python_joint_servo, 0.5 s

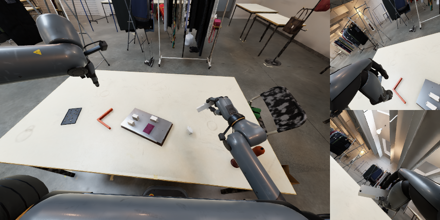R joints -21 33 -9 135 15 -20 11, 520 -218 244, 71 23 -67, 62 25 74, 6, tips 16 31 123, 25 63 125, 6 45 63, -14 43 56. L joints 115 101 -108 133 71 -81 96, 522 326 376, -1 -1 -100, -76 -65 1, 18, tips 17 -23 123, 26 -70 125, 6 -44 75, -13 -41 66. Torso joints 676. Base. Camera 126 2 666, 64 2 -77, 4 -100 0
right.servo_j([-0.364, 0.572, -0.166, 2.356, 0.264, -0.350, 0.185])
right.gripper.move(0.006)
right.move_thumb(0.016, 0.031, 0.123)
right.move_index(0.025, 0.063, 0.125)
right.move_middle(0.006, 0.045, 0.063)
right.move_ring(-0.014, 0.043, 0.056)
left.servo_j([2.000, 1.757, -1.887, 2.328, 1.237, -1.417, 1.671])
left.gripper.move(0.018)
left.move_thumb(0.017, -0.023, 0.123)
left.move_index(0.026, -0.070, 0.125)
left.move_middle(0.006, -0.044, 0.075)
left.move_ring(-0.013, -0.041, 0.066)
torso.move(0.676)
base.move(0.000, 0.000, 0.000)

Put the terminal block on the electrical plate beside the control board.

right.servo_j([-0.303, 0.249, -0.419, 2.120, 0.143, 0.340, 0.027])
right.gripper.move(0.000)
right.move_thumb(0.020, 0.044, 0.120)
right.move_index(0.024, 0.051, 0.121)
right.move_ring(-0.013, 0.043, 0.056)
left.servo_j([1.982, 1.596, -1.808, 2.117, 1.669, -1.354, 1.696])
left.gripper.move(0.020)
left.move_thumb(0.017, -0.021, 0.123)
left.move_index(0.025, -0.071, 0.125)
left.move_ring(-0.013, -0.040, 0.066)
